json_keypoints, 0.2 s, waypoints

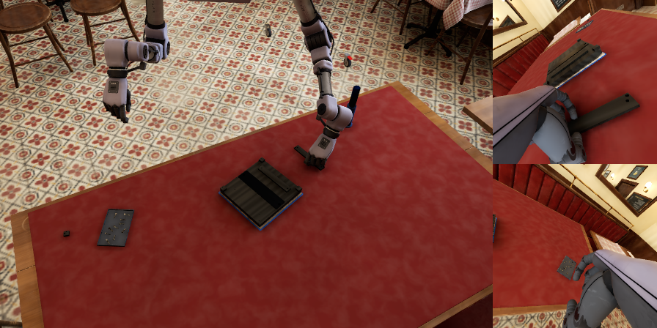R 440 -290 275, 0 0 -100, 100 0 0, 20, tips 15 22 109, 23 70 110, 5 43 74, -11 40 66, -27 37 60. L 370 401 0, 0 0 -100, -80 59 0, 12, tips 16 -27 109, 23 -65 110, 5 -43 74, -11 -40 66, -27 -38 60. Base. Camera 1393 197 1205, -64 -5 -77, -7 100 0
{"right": {"points": [440.2, -289.7, 394.6, 420.4, -289.8, 274.6, 460.0, -289.8, 274.6], "thumb": [15.2, 22.4, 108.7], "index": [23.0, 70.4, 110.1], "middle": [5.0, 43.4, 74.1], "ring": [-11.3, 40.3, 66.1], "little": [-27.0, 37.3, 59.6]}, "left": {"points": [370.4, 400.8, 119.9, 357.4, 410.2, -0.1, 382.9, 391.4, -0.1], "thumb": [15.7, -27.3, 108.7], "index": [22.5, -64.8, 109.6], "middle": [5.0, -43.4, 74.0], "ring": [-11.3, -40.3, 66.4], "little": [-27.1, -37.8, 59.6]}, "base": [0.0, 0.0, 0.000]}

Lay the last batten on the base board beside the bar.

{"right": {"points": [440.2, -289.7, 394.6, 420.5, -289.8, 274.6, 459.9, -289.7, 274.6], "thumb": [15.1, 22.4, 108.7], "index": [22.6, 70.7, 110.3], "middle": [5.0, 43.2, 73.8], "ring": [-11.6, 39.8, 65.4], "little": [-27.2, 37.2, 58.9]}, "left": {"points": [370.3, 400.9, 120.0, 358.6, 409.3, 0.0, 381.3, 392.4, 0.0], "thumb": [15.7, -29.1, 108.8], "index": [22.7, -61.5, 109.7], "middle": [5.0, -43.6, 73.4], "ring": [-11.3, -39.9, 66.1], "little": [-27.1, -37.8, 60.0]}, "base": [0.0, -0.1, 0.000]}
